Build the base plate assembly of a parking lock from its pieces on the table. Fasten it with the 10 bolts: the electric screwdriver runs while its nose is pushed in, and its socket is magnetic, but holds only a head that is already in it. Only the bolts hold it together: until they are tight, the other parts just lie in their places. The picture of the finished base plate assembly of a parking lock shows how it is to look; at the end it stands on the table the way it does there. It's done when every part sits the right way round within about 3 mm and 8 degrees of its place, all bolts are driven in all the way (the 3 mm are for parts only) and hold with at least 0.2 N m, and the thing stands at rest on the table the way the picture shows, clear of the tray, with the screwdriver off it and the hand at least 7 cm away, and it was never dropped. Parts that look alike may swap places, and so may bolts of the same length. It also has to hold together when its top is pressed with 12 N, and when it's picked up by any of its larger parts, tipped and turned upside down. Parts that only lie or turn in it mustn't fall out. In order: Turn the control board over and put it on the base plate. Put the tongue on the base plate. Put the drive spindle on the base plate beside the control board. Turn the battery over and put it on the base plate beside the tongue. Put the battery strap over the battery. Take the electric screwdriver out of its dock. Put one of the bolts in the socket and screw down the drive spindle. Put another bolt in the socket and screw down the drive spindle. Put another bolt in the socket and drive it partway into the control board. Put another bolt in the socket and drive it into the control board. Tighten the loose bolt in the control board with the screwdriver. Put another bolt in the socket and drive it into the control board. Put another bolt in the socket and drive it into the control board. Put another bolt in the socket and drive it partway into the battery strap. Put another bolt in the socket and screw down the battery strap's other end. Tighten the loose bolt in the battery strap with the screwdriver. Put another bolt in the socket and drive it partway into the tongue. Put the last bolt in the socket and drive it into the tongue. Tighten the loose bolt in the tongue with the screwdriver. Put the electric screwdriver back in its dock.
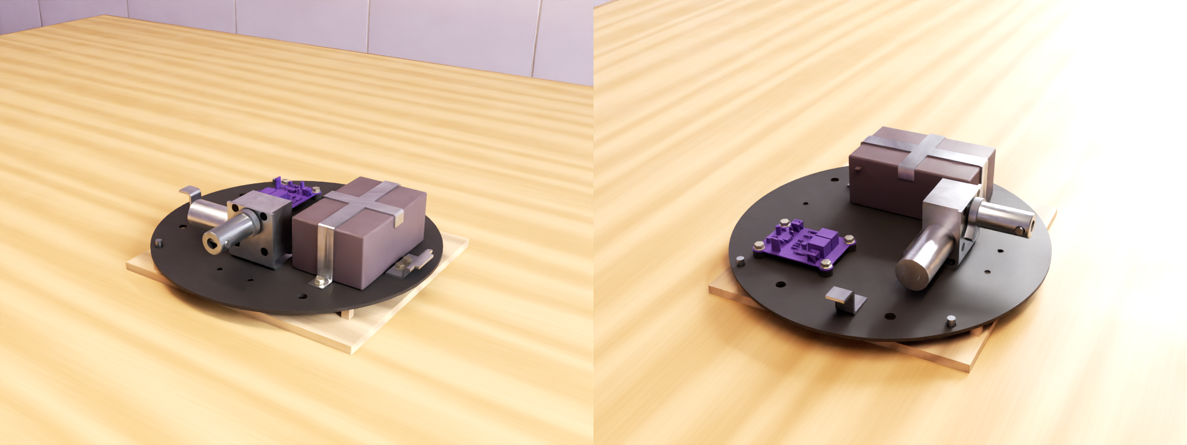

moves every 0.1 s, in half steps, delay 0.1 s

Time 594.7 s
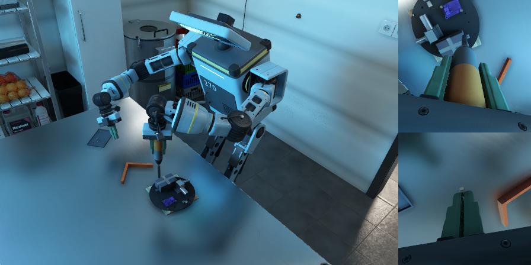C536 R407758576534586461589457483002e428700663 L471707495500600500400500491034e547671495

R559490455507564447500 L474500565502408499500
R560488457509560443500 L473502563502408499500e469504518
R559488455513556440500 L470500560500408500500
R561490454515554436500 L469498561500408500500e467488522
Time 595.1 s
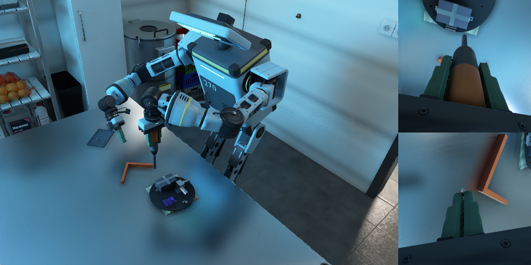C536 R420756566545572447547430446002e430705663 L465707509500600500429500430034e540670499

R561490454516552435500 L470496563501410502500e468480524
R559490455518548434500 L471496564500410500500
R557486457519544433500 L474498565502410499500
R557490457521540432500e513526488 L473500563502408499500e464500529
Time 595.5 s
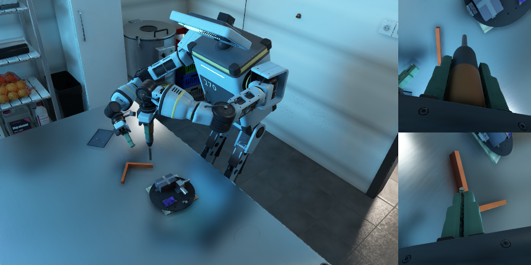C536 R433753556555554436487430430002e434711661 L458707523501600500489500401034e533668504

R556488455521536429500 L473498560500410500500
R556488455523532428500 L476498561500416500500
R553486457523528428500 L481496547501432502500
R551490461524524429500 L490498530500454500500
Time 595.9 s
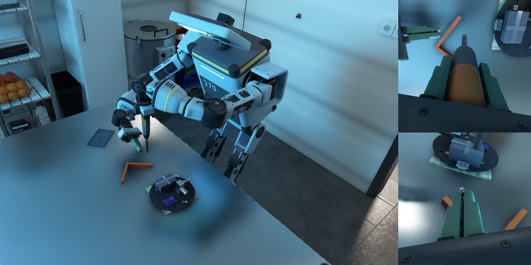C536 R444751547560537429443458430002e437717657 L453707535501600500545500411034e525668511

R542490469519518443500 L496498515500474500500
R530492477513510460500e512510489
R516494488507506480500
hold
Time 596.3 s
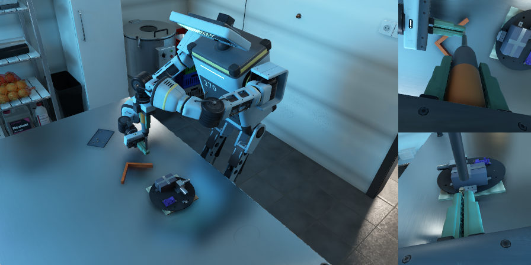C536 R453749540563519425423499436002e442721653 L452707539501600501564500423034e523669514

hold
R498502501500500500500
hold
hold
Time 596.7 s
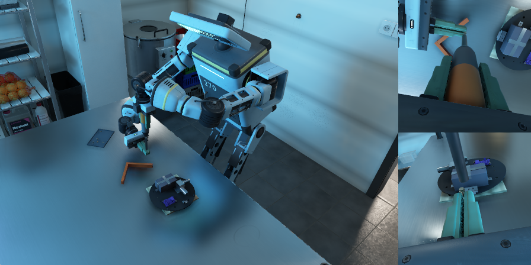C536 R453749540563519424423500436002e442721653 L452707539500600501564500423034e523669514

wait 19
L501500504499500498500
L500502507
L502506509497498500500
R501498502 L503508508
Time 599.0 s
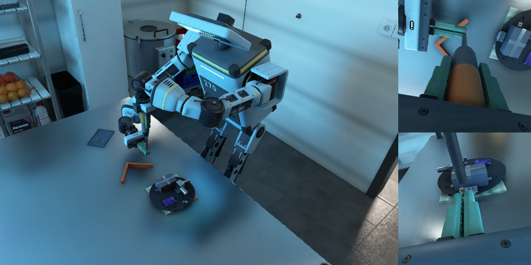C536 R453749540563519424423500436002e442721653 L452707540501600500564499423034e522669514

L502506503499500498500
R500500500
hold
L500498500
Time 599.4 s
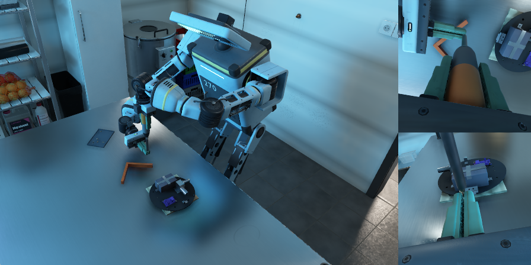C536 R453749540563519424423500436002e442721653 L452709540502600499565498424034e522669514

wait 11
L501500502
L501502502500504500500
L500504500500516500500
L500502500500532500500
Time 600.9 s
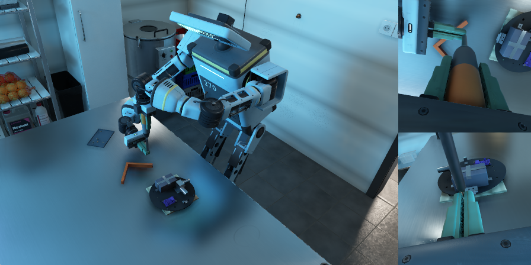C536 R453749540563519424423500436002e442721653 L453710541502600499564498423034e522670514

L500500500500550500500
L500500500502560499500
L500500500503564500500
L500498500501564502500
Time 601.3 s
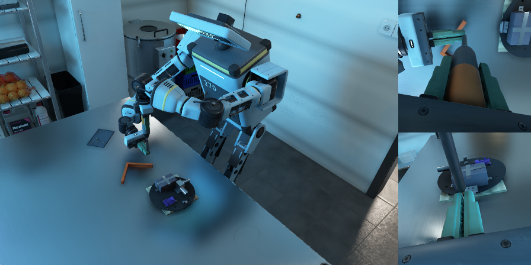C536 R453749540562520424423500436002e442721653 L453710540502600499534498406034e522670514

L500498500500564500500
L500500500502564499500
L500500500502564499500
L500500500503564500500
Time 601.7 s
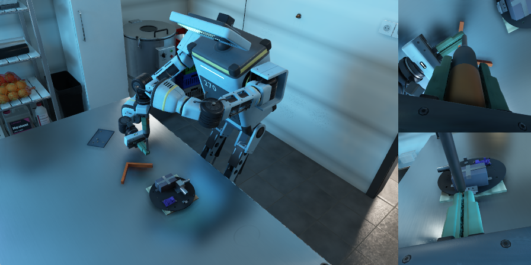C536 R453749540563520424423500436002e442721653 L453710540502600499486499401034e522670514

L500498500501566502500
L500498500501566502500
L498498501502564499500
L498498501502562499500
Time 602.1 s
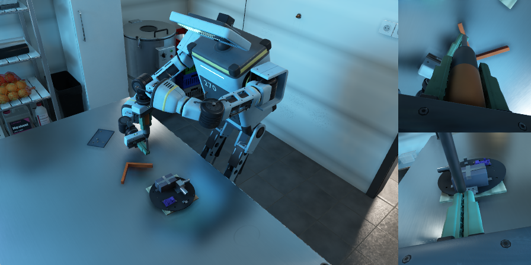C536 R453749540563519424423500436002e442721653 L453710540502600499441500419034e523670514

L498500501503556500500
L500500500503546500500
L500500500501526502500
hold
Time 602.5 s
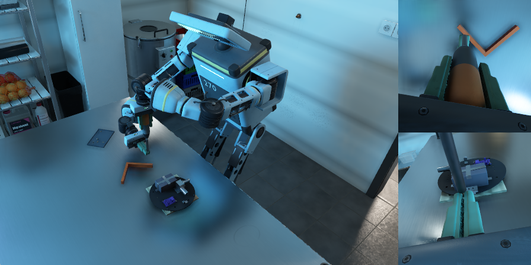C536 R453749540563519424423500436002e442721653 L452710540502600499414501450034e522670514

hold
hold
Le494540512
hold
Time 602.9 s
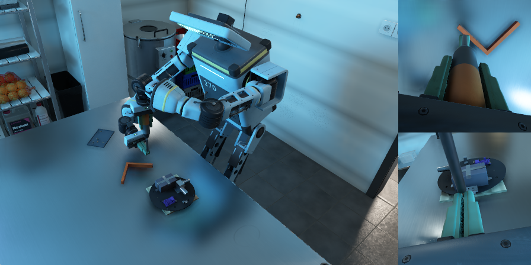C536 R453749540563519424423500436002e442721653 L452710540502600499412501453034e523670514

L500500500
hold
hold
L500498500500500500500
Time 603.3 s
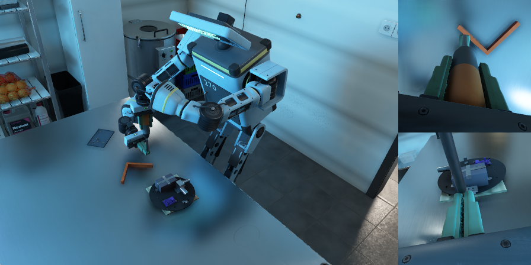C536 R453749540563519424423500436002e442721653 L452710540502600499412501453034e522675515

hold
R500500500500500500515
R502500499500500500513
hold
hold
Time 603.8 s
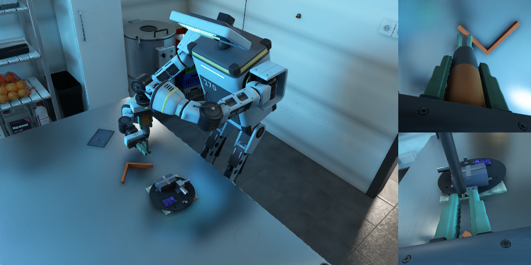C536 R453749540563519424423500436015e442721653 L452710540502600499412501453034e522675516

hold
hold
hold
hold
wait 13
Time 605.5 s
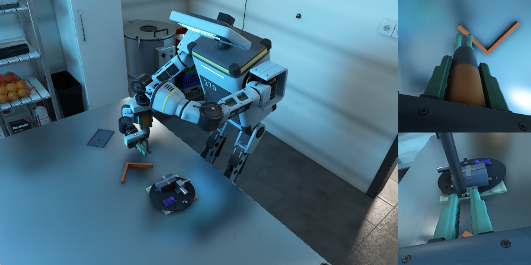C536 R453749540563519424423500436015e442721653 L452710540502600499412501453034e522675516

hold
hold
hold
hold
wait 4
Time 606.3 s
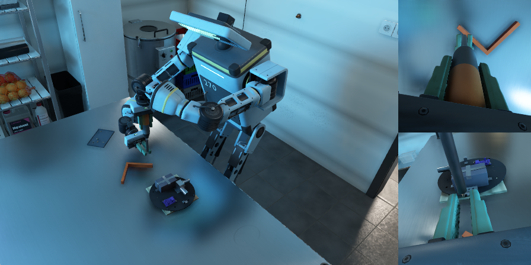C536 R453749540563519424423500436015e442721653 L452710540502600499412501453034e522675516

hold
hold
hold
hold
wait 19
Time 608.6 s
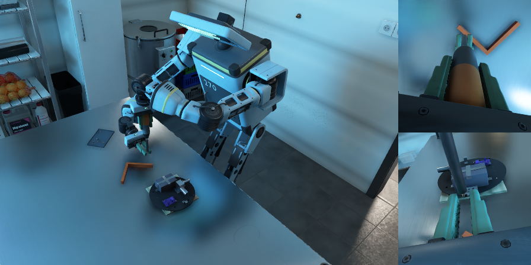C536 R453749540563519424423500436015e442721653 L452710540502600499412501453034e522675516

hold
hold
hold
hold
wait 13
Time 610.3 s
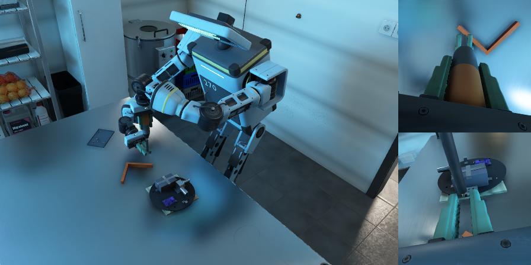C536 R453749540563519424423500436015e442721653 L452710540502600499412501453034e522675516

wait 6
R496498508 L500492500
R491496514 L500484500e499482496
R479496526498498504500 L506478488500504500500e508470487
R469494536494496512494 L514478469500508500500e519466476
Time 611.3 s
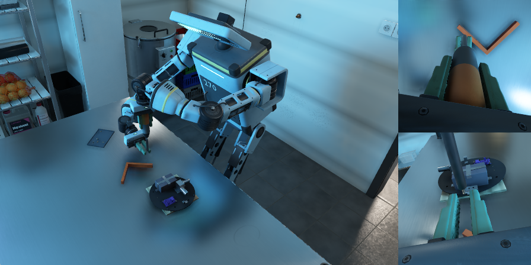C536 R452748541562520424423500436015e441721654 L452709540502600499412501453034e522674515

R461496537488492531500 L525484446501516502500e535462461
R459508536483486550500 L536498425500522500500e550474450
R456510531477478565500 L541504411500526500500
R454512529474474572500 L543508407501528502500
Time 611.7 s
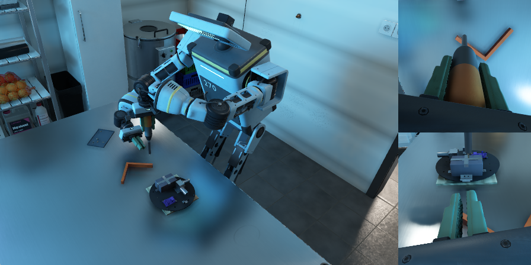C536 R445748549562527426429478433008e438718660 L457707529501600499407501463034e529667507

R454514529475470574500 L543510407501528502500
R454516529475466574500 L542512406500528500500e553502465
R454516529477460572500 L543514407499528498500
R454518532479456571500 L544514409500528500500
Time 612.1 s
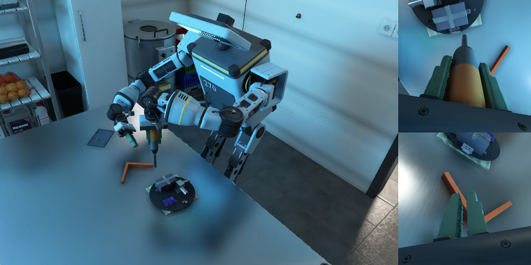C536 R435751555557547433470436430008e435714662 L466709509501600500401500484034e541668498

R452516533481454567500e485472504 L543514407500528500500
R454514535481450564500 L543510405498528501500
R454512532483446563500 L539512415498526501500
R455516534484444562500 L534520429500522500500
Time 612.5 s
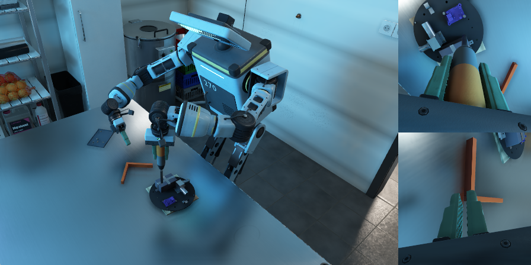C536 R426754561550563441523425438008e432708662 L474712491500600500400500502034e552670493

R452512533487442560500 L522530453500516500500
R452508533491438557500 L510540477
R454508532493434553500e488472491 L504538492500502500500
R453510531494432552500 L500528497
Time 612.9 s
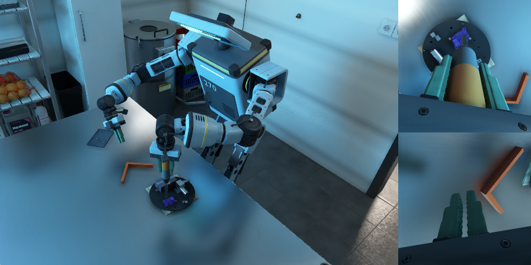C536 R414757570538581455580447473008e430704662 L481719477500600500401500516034e556673491

R451512532496430548500 L500512500
R454514532499428546500
R454512532503426543500 L500498500
R455512534505424539500 L500498500
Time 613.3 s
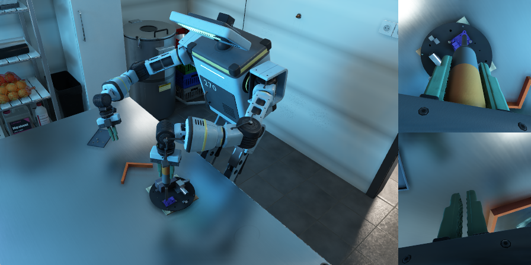C536 R405760576528590468596476516008e428700660 L481724477500600500401500517034e557675491

R454510535507422535500
R451510535510422533500e492478486
R452508533513424530500 Le502492499
R457508533515426526500
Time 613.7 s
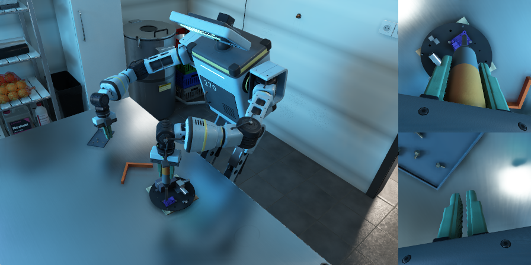C536 R394763584513598486569501572008e426696657 L481724477500600500401500517034e557675491

R466506525512440519500
R476508518510458513500
R487502510505478506500
R497500502502492503500
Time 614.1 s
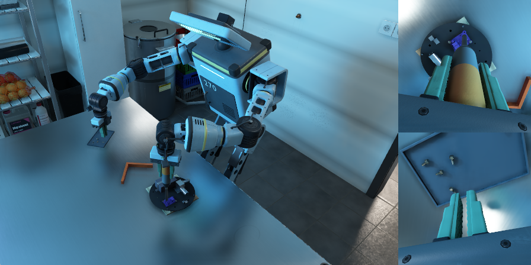C536 R387764590502600498534501594008e426694655 L481724477500600500401500517034e557674491

hold
hold
hold
hold
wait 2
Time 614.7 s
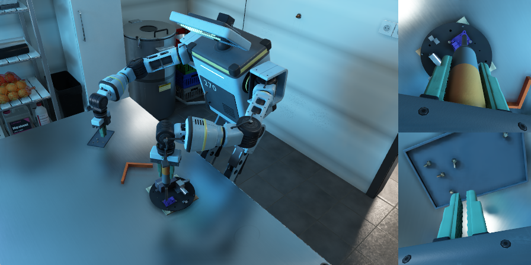C536 R386764590500600500528500596008e426693654 L481724477500600500401500517034e557674491

hold
hold
hold
hold
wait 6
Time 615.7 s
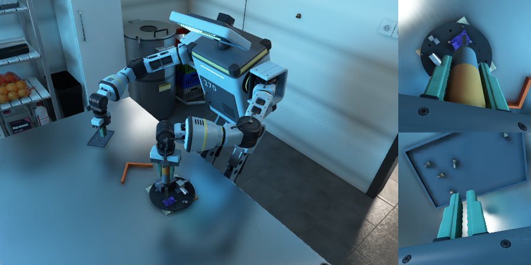C536 R386764590500600500528500596008e426693654 L481724477500600500401500517034e557674491

hold
hold
hold
hold
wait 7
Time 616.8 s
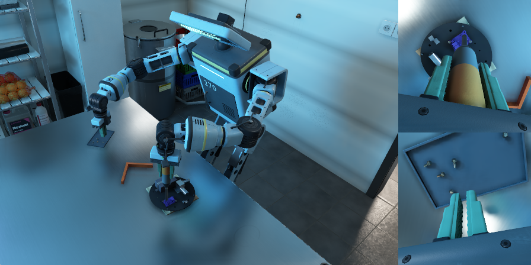C536 R386764590500600500528500596008e426693654 L481724477500600500401500517034e557674491

hold
hold
hold
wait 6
L500502500
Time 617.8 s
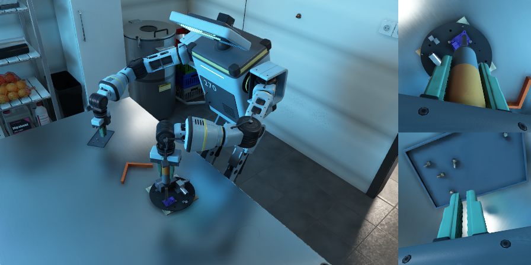C536 R386764590500600500528500596008e426693654 L481724477500600500401500517034e557674491

L502510499
L502518499
L502522499
L500520500
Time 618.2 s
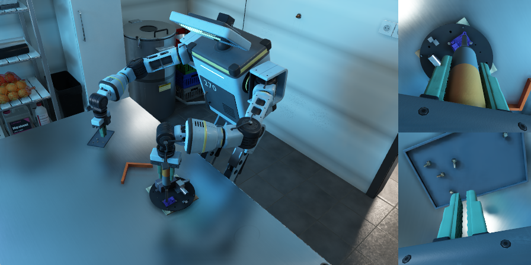C536 R386764590500600500528500596008e426693654 L481727476500600500401500517034e557675491

L500514500
L500506500
hold
L500498500
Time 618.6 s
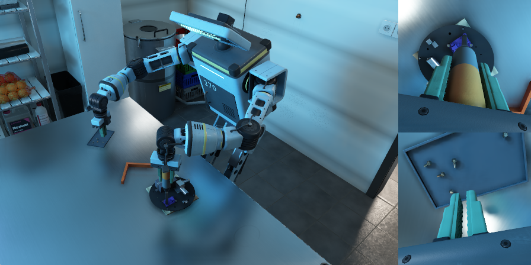C536 R386764590500600500528500596008e426693654 L481730476500600500401500517034e557677491

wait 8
L500498500
L500500500
hold
L500502500
L500502500
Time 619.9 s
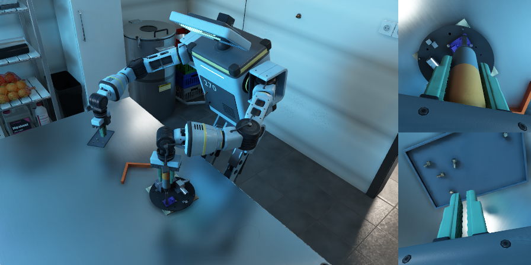C536 R386764590500600500528500596008e426693654 L481730476500600500401500517034e557677491

hold
hold
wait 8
L498500501
hold
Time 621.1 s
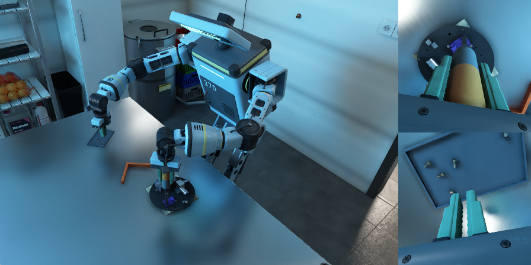C536 R386764590500600500528500596008e426693654 L481731476500600500401500517034e557677491

L500500500
hold
hold
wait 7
L500504500
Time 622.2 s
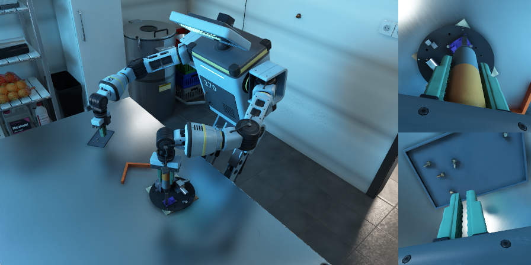C536 R386764590500600500528500596008e426693654 L481731476500600500401500517034e557677491

L500512500
L500516500
L500516500
L500516500
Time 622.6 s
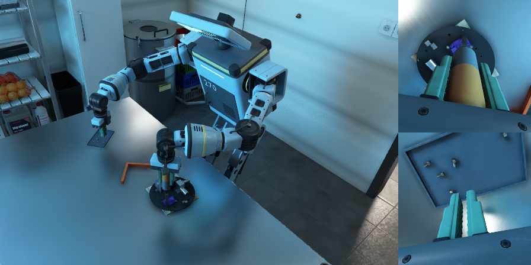C536 R386764590500600500528500596008e426693654 L481733476500600500401500517034e557678491

hold
hold
L500512500
L500514500
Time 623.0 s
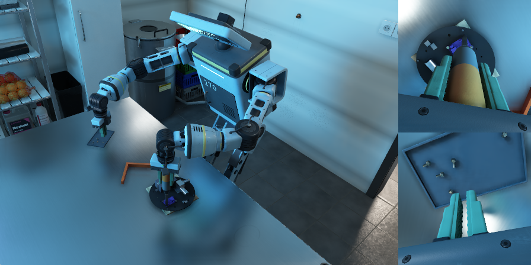C536 R386764590500600500528500596008e426693654 L481733476500600500401500517034e556678491

hold
L500512500
hold
hold
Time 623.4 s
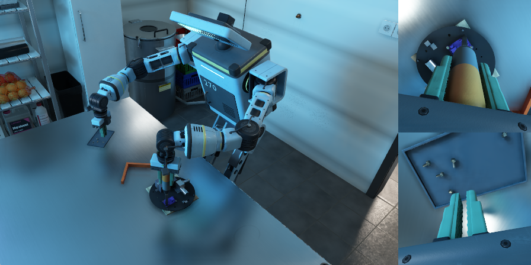C536 R386764590500600500528500596008e426693654 L481733476500600500401500517034e557679491

hold
hold
hold
hold
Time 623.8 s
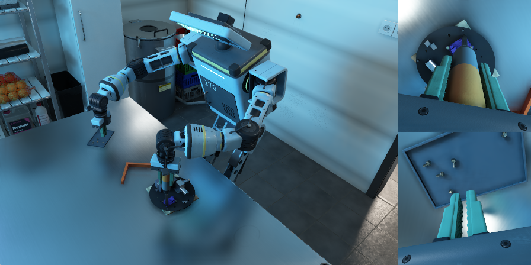C536 R386764590500600500528500596008e426693654 L481733476500600500401500517034e557679491

hold
hold
L500512500
hold
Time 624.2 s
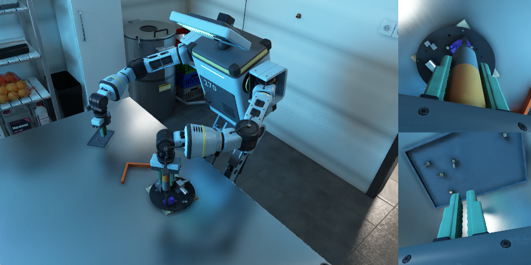C536 R386764590500600500528500596008e426693654 L481733476500600500401500517034e557679491

hold
hold
hold
hold
